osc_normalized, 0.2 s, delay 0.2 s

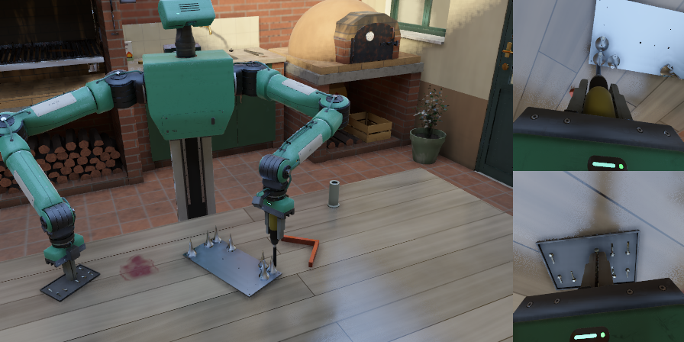R 531 -452 775, 0 0 -100, -74 67 0, 2. L 665 166 909, 1 -1 -100, -85 -53 0, 34. Base. Camera 1768 -149 1637, -88 21 -42, 24 97 -2

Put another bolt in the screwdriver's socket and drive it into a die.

[0.000, 0.000, 0.000, 0.000, 0.000, 0.000, 1.00, 0.000, -0.001, -0.008, 0.000, 0.000, 0.000, 0.99, 0.000, 0.000, 0.000]
